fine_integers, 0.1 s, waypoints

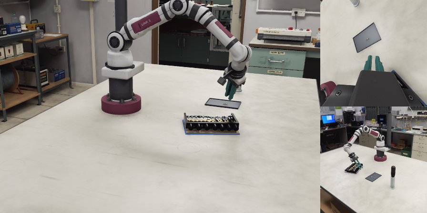R 441 91 84, -21 53 -82, 78 -41 -47, 10. Camera 661 -1350 532, -32 89 -33, 94 34 1
44119,9149,8418,-22293,-12026,-903,1002

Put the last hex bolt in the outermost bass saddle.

43733,11670,8418,-20167,-17252,-1732,1002
